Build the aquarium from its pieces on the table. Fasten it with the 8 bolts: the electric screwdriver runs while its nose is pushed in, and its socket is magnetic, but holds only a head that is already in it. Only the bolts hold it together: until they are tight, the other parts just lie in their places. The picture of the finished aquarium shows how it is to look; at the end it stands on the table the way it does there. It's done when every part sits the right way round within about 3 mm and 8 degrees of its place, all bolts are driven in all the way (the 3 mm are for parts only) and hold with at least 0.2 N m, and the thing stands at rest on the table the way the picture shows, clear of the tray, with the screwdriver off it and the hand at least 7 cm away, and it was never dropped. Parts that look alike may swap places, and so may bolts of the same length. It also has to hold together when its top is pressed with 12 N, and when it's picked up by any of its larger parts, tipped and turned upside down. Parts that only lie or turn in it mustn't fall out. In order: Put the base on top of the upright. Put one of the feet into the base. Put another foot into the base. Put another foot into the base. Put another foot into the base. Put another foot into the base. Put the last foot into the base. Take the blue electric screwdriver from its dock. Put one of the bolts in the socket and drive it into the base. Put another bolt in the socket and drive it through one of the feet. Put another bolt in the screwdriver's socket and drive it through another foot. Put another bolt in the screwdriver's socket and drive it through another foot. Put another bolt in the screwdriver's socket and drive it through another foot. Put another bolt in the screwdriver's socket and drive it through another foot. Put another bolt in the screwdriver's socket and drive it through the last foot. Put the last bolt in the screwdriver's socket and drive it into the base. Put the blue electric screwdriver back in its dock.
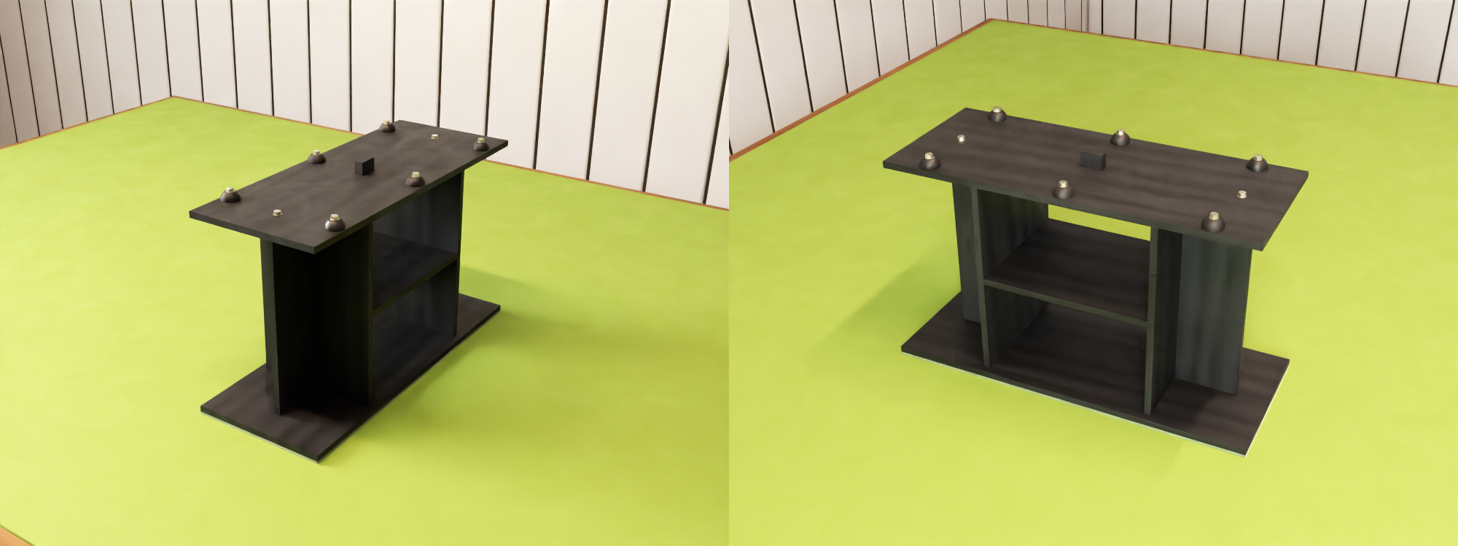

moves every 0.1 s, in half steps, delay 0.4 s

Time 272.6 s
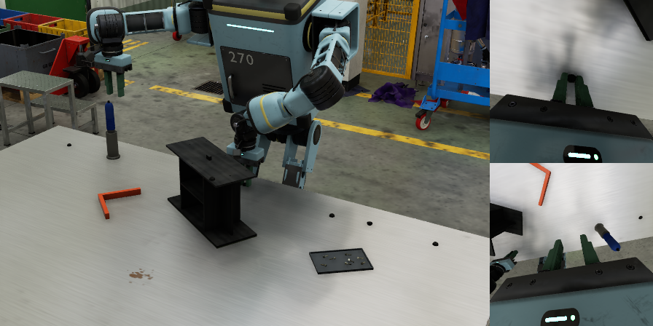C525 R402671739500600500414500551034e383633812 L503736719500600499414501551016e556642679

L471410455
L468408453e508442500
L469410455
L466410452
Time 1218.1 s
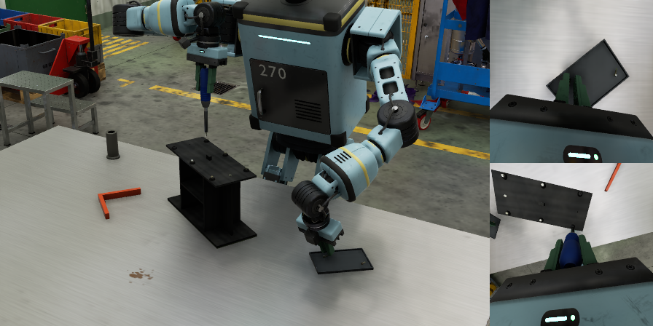C525 R473655701492599489418500557029e414614749 L558738618530590532574500433009e600654638

Re503538483 Le501492496
Re506552478
Re508550480
Re510554478
Re512552477
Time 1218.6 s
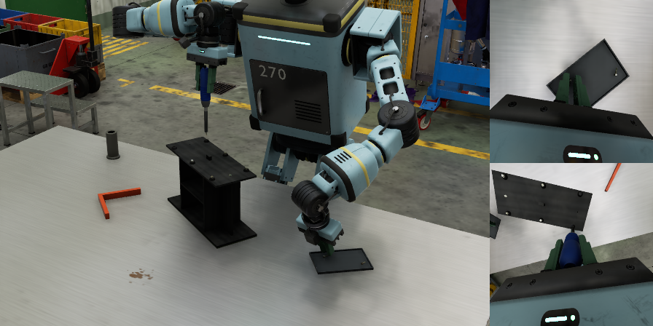C525 R473655701492599489418500557029e414615748 L558738618530590533574500433009e600654637

Re513542481
hold
hold
hold
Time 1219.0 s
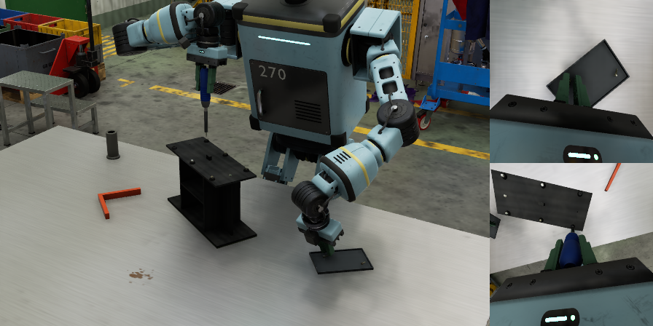C525 R473654701492599489418500557029e416630742 L558738618530590532574500433009e600653637

hold
hold
hold
hold
hold
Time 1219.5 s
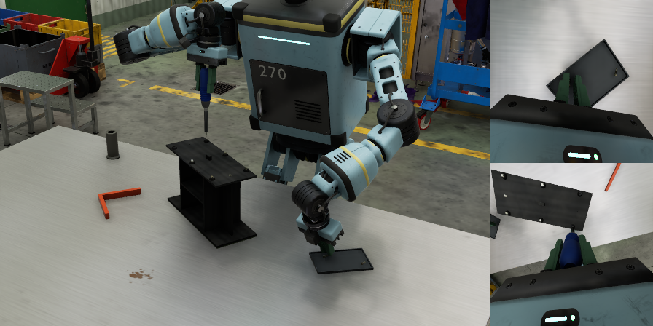C525 R473655701492599489418500557029e416632741 L558738618530590532574500433009e600653637

hold
hold
hold
hold
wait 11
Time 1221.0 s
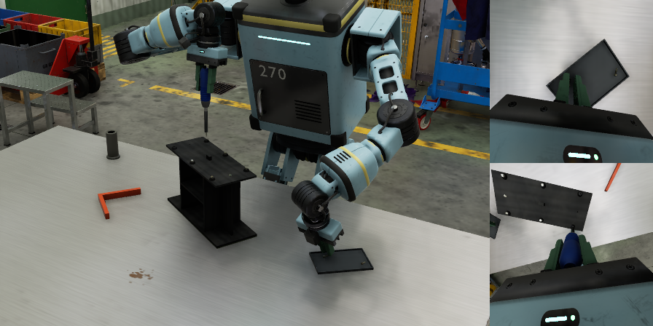C525 R473655701492599489418500557029e416632741 L558738618530590532574500433009e600653637

hold
hold
hold
hold
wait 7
